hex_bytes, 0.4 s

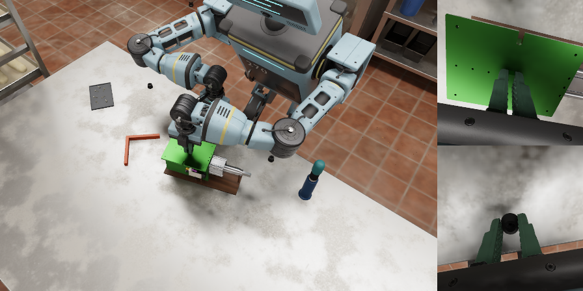R 4 1022 882, 0 100 0, -79 0 62, 21. L -84 945 664, 1 100 1, 95 0 -31, 7. Base. Camera 1074, 2 81 58, 100 -2 0

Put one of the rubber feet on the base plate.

800800800800800800FFF80C801822800800800FFF800800800
